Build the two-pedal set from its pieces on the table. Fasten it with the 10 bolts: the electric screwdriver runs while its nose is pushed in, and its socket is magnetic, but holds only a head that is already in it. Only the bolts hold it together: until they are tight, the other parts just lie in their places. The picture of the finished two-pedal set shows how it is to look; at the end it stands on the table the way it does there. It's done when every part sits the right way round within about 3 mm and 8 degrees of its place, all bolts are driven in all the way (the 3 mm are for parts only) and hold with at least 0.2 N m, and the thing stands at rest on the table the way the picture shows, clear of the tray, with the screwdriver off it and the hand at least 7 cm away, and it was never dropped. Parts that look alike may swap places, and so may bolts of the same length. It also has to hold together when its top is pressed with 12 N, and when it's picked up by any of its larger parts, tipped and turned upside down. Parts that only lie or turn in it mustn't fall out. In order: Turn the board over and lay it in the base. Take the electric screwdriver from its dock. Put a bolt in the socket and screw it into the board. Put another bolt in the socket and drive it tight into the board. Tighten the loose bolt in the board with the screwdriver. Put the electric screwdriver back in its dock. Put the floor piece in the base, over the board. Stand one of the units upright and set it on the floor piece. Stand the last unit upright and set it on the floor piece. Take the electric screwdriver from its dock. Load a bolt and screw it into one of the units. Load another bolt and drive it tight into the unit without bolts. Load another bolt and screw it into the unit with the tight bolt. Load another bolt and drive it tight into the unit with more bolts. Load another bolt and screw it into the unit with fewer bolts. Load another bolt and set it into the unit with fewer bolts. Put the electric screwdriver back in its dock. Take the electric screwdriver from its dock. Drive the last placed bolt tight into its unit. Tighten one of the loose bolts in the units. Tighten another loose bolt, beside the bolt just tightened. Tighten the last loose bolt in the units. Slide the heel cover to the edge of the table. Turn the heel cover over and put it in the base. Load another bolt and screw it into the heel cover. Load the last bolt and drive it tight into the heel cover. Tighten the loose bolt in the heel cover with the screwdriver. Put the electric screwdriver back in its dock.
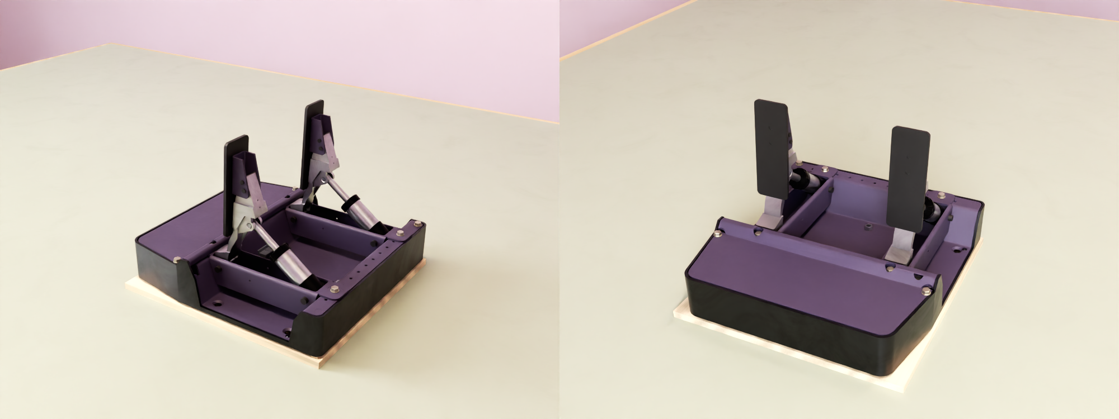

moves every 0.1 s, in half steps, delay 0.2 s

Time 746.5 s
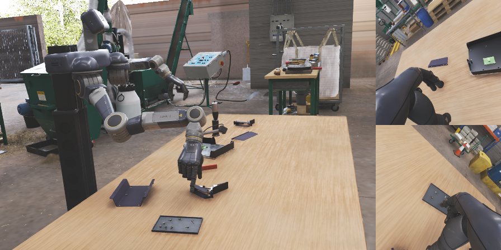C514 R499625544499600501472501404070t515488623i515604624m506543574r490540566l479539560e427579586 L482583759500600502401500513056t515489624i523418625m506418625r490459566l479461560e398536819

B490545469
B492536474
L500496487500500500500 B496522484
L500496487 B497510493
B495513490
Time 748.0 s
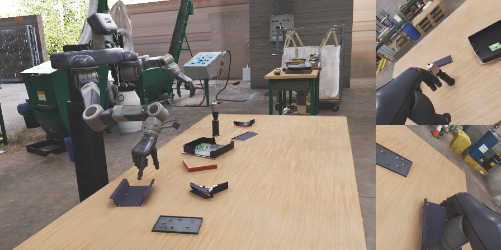C514 R456624572499600501450500413070t515488623i515604624m506543574r490540566l479539560e397579626 L492584785500600500407500536056t515489624i523418625m506418625r490459566l479461560e423536860

hold
hold
hold
hold
R498500499
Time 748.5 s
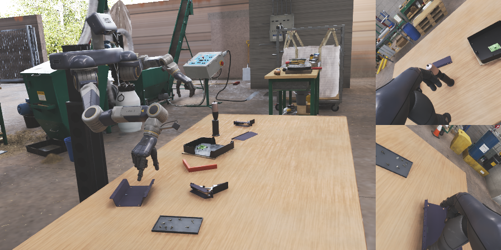C514 R456624572499600501450500413070t515488623i515604624m506543574r490540566l479539560e397579626 L491584785500600500407500536056t515489624i523418625m506418625r490459566l479461560e422536860

hold
hold
hold
hold
hold
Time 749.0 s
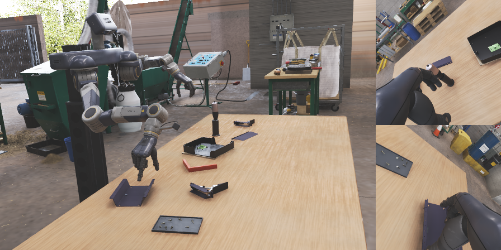C514 R456624572499600501450500413070t515488623i515604624m506543574r490540566l479539560e397579626 L491584785500600500407500536056t515489624i523418625m506418625r490459566l479461560e422536860

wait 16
R498508499
R496522499
R496540499
R496552499
R496552499
